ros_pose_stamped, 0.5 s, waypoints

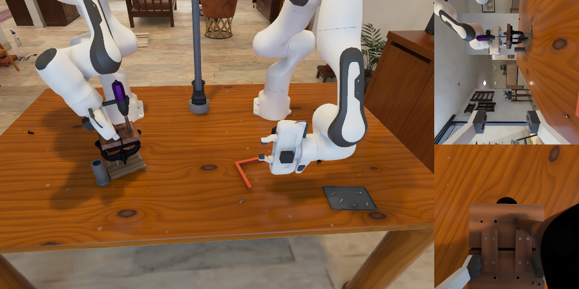R 399 -293 166, -15 34 -93, 90 44 2, 64. L 512 200 151, 0 -100 0, 0 0 -100, 52. Camera 1118 3 669, -78 6 -63, 7 100 1
right_pose: {position: {x: 0.3991, y: -0.2927, z: 0.1660}, orientation: {x: -0.519, y: -0.834, z: -0.106, w: 0.154}}
right_gripper: {position: 0.0643}
left_pose: {position: {x: 0.5119, y: 0.1999, z: 0.1510}, orientation: {x: 0.002, y: -0.707, z: 0.707, w: 0.000}}
left_gripper: {position: 0.0518}

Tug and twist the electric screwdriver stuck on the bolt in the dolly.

right_pose: {position: {x: 0.4003, y: -0.2931, z: 0.1665}, orientation: {x: -0.520, y: -0.834, z: -0.103, w: 0.154}}
right_gripper: {position: 0.0545}
left_pose: {position: {x: 0.5128, y: 0.2000, z: 0.1506}, orientation: {x: 0.000, y: -0.706, z: 0.709, w: 0.000}}
